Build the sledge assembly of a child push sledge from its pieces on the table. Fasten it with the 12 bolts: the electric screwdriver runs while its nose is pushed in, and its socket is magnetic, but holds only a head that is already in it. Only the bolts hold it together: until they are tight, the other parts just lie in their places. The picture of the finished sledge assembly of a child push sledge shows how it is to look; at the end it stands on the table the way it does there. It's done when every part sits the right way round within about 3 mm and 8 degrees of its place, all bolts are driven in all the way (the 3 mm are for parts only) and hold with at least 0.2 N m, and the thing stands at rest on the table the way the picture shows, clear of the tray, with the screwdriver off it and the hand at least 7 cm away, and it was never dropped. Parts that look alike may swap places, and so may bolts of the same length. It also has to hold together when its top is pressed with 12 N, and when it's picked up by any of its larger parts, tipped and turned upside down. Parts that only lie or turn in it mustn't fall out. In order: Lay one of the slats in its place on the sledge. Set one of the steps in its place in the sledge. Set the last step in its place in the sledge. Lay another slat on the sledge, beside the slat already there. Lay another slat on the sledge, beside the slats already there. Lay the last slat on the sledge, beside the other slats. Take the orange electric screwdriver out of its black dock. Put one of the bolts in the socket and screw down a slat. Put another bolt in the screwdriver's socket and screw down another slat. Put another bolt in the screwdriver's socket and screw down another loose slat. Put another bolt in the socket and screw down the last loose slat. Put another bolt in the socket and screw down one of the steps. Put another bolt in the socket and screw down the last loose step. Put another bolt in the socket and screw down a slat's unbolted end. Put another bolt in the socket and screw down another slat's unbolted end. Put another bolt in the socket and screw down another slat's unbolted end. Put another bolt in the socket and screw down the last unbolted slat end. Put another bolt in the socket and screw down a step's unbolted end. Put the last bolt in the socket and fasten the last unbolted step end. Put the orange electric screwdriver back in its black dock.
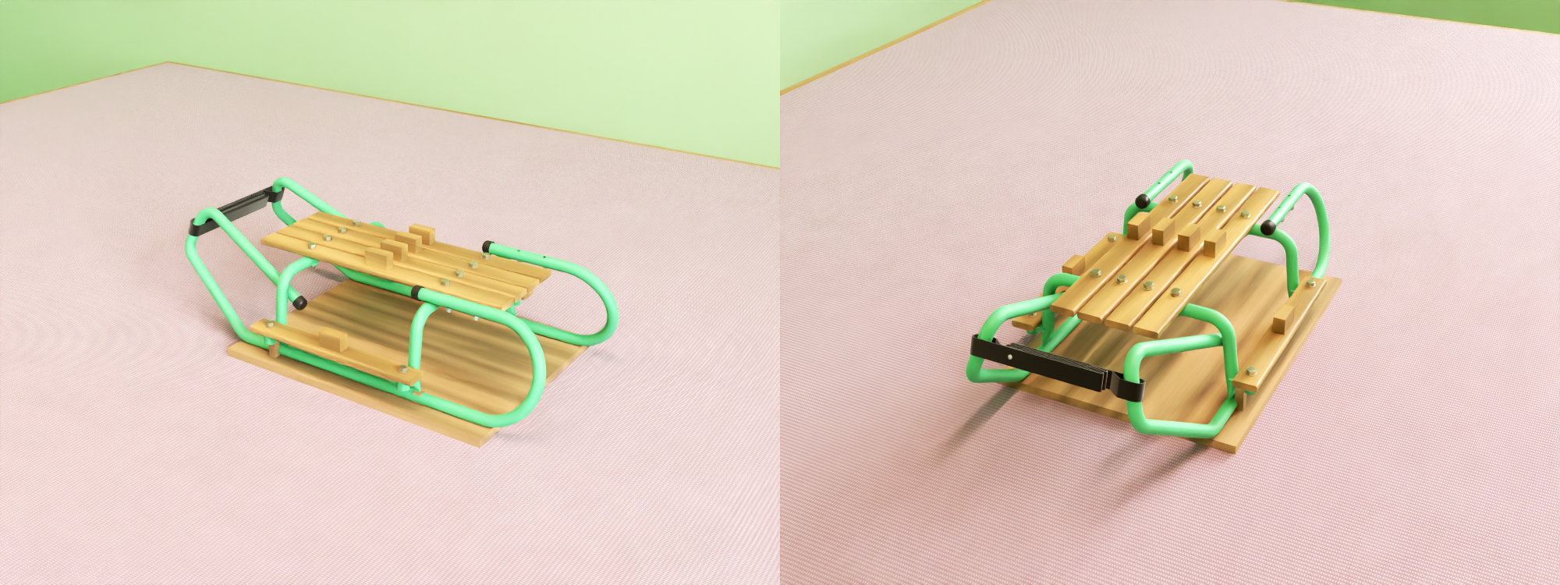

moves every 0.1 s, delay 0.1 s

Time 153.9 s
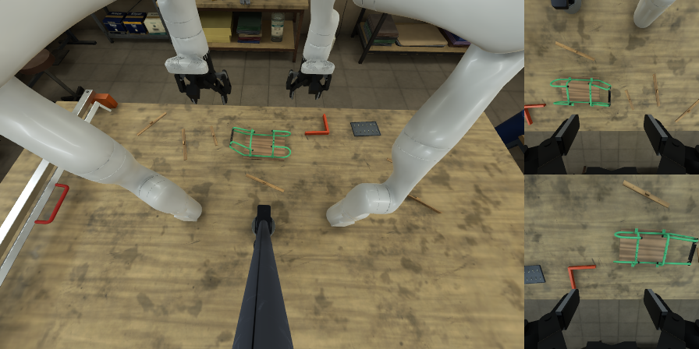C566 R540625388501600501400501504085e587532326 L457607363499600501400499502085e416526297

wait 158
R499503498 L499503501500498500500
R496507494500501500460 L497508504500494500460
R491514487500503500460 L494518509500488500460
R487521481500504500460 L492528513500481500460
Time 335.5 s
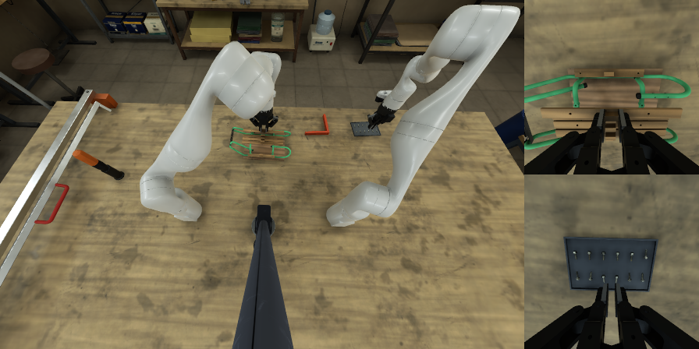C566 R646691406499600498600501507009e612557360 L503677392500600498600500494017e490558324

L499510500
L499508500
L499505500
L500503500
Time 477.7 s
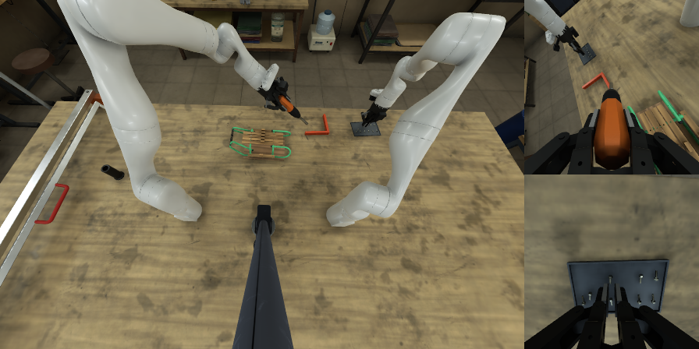C566 R642697414499600498600501501008e614563365 L525643396567574499458536417033e437538344

R499507500
R499505501
hold
R500501501
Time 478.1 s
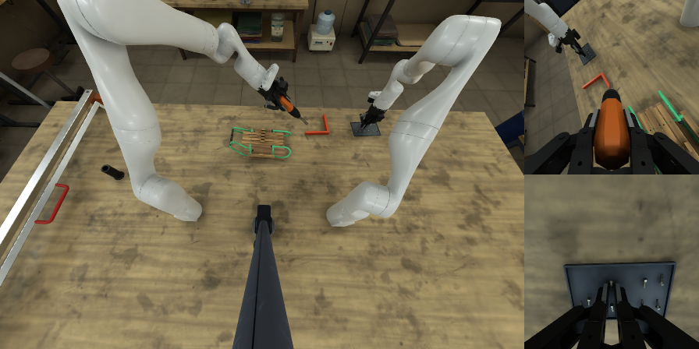C566 R642699414499600498600501501008e614564366 L525643396568574499458536417033e437538344

R500500501501500500492
R500500500
R500501499500500500500
hold
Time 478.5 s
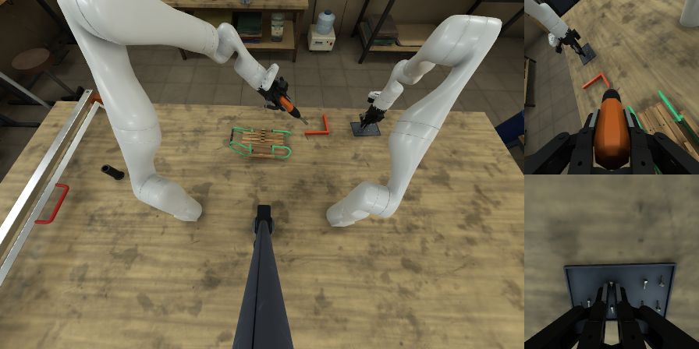C566 R642699414499600499600501501002e614564366 L525643396568574499458536417033e437538344

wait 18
R499500500
R499498500
R497495500501498500500
R492491499503495500500
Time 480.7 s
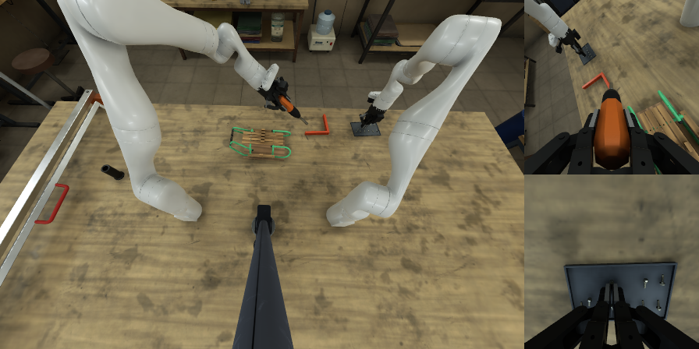C566 R641699414499600498600501501002e614563365 L525643396567574499458536417033e437538344

R485490497506491500500
R475490493509485501500
R468489491512481502500
R463489492514478504500
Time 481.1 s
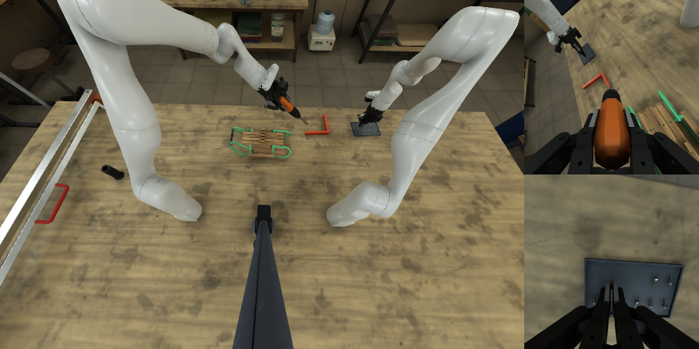C566 R634695412498600508598501518002e615554356 L525643396568574498458536417033e437538344

R461491492514478505500
R462492492513478506500
R463492492512478507500
R463492491512478509500
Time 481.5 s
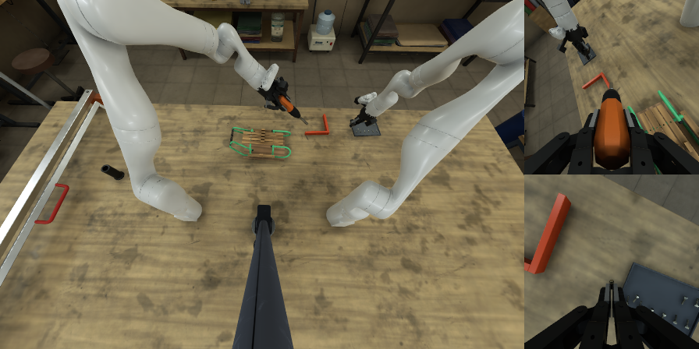C566 R618691408486596524587500549002e625550342 L525643396568574499458536417033e437538344

R458491490512476511500
R452490489512474512500
R450489488511473514500
R450489486510473516500
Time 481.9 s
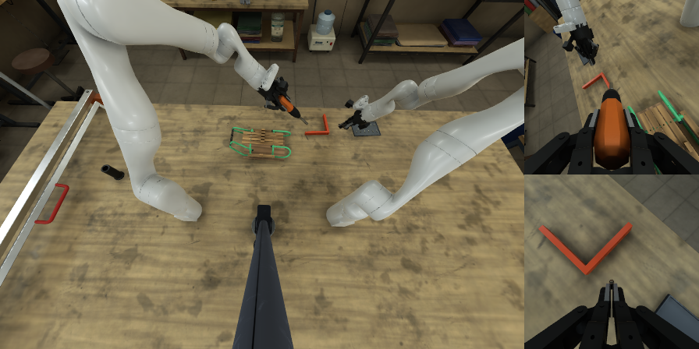C566 R600687404463588531564500576002e645556332 L525643396568574499458537417033e437538344

R450490486509472517500
R448490487508472518500e541550505
R450491488505473517500
R454491488503476516500
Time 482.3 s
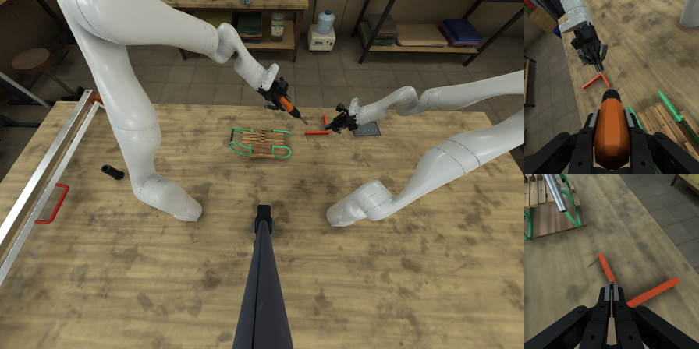C566 R576683398432571518525500597002e662574332 L525643396568574499458536417033e437538344

R461490491502481513500
R469488495501486510500
R480489498500492505500
R487491499499496502500
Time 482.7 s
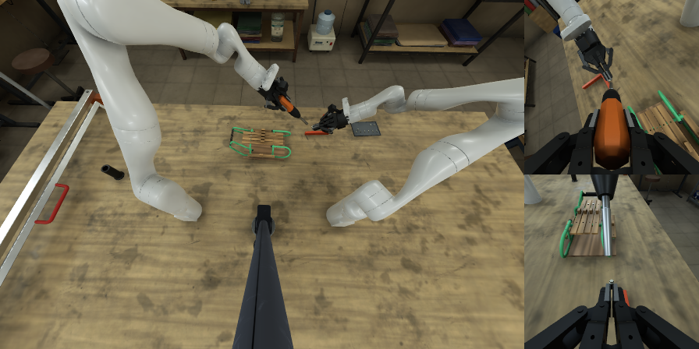C566 R563678395420560503504500600002e664585340 L525643396567574499458536417033e437538344

R493494500
R496496500 L500499500
hold
hold
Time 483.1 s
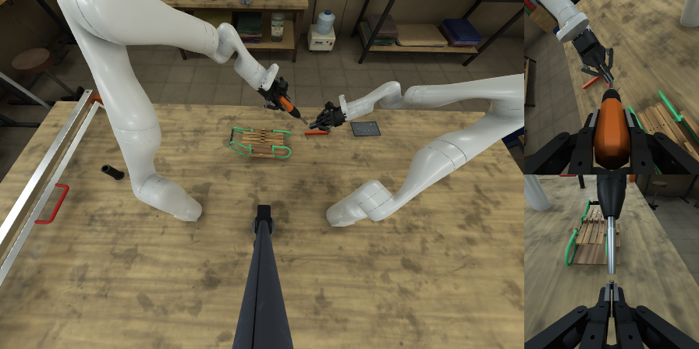C566 R561676395420560502503500600002e663584341 L525643396568574499458536417033e437538344

hold
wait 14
R498498500500500501500
R497497500
R497496500
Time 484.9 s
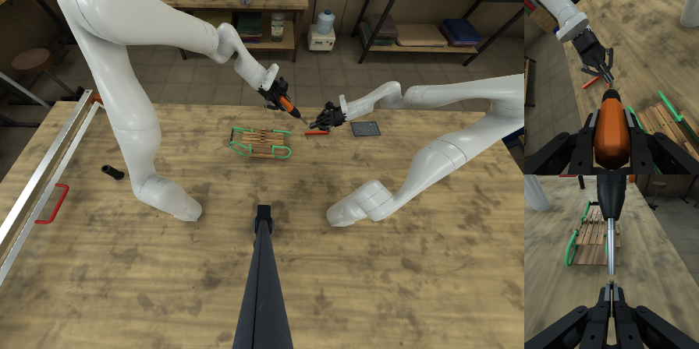C566 R560676395419559502503501600002e663584341 L525643396568574499458536417033e437538344

R498496500
R498496500
R498498500
R498499500
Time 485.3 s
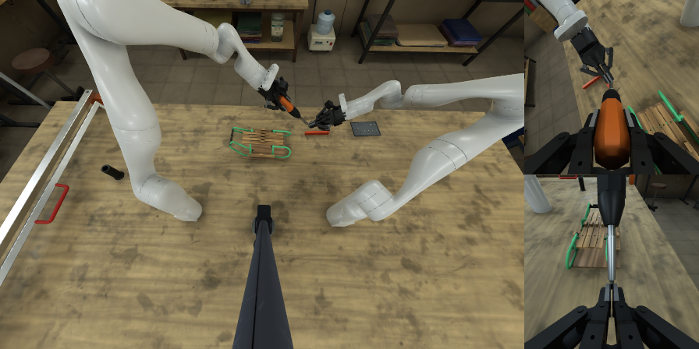C566 R560674395420559502503500600002e663583341 L525643396568574499458537417033e437538344

hold
R498500500500500500500
R498500500500500498500
R499499500500500492500
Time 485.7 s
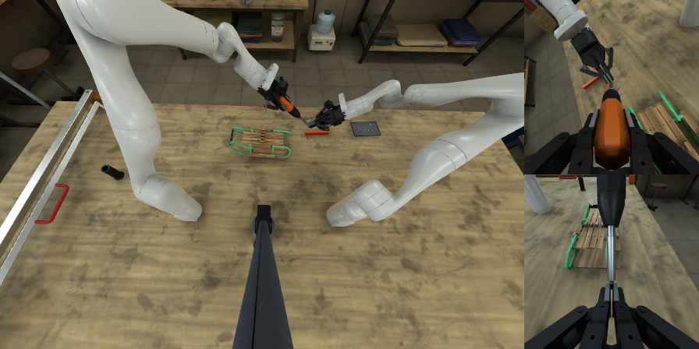C566 R559675395420560502503501600002e662582341 L525642396568574499458537417033e437538344

R500497501500500488500
R500497500500500485500
R500497499499500484500
R501497500499500484500
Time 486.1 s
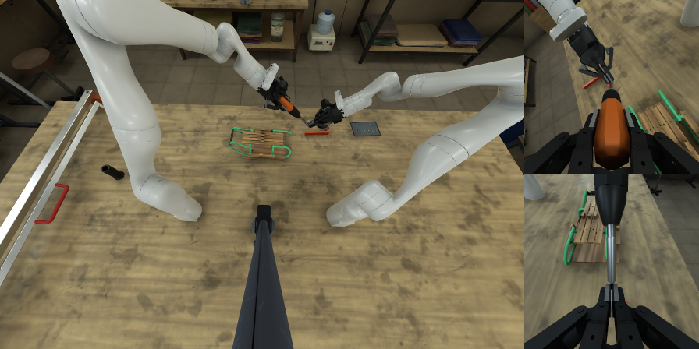C566 R559674395434575502503501600002e647565342 L525642396567574498458536417033e437538344

R501497501500500487500 L501500500499499499500
R500498500500500493500 L501500500494494500500
R500499500500500498500 L500500500489489500500
L500500500487486500500
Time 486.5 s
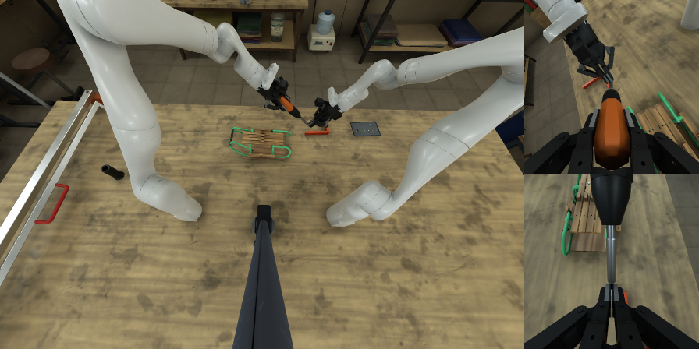C566 R560673395444583501503501600002e637557342 L525642396567574498463531413033e437538344

L500500501486486500500
L501500501486486500500
L500500500486486500500
L500500499487486500500
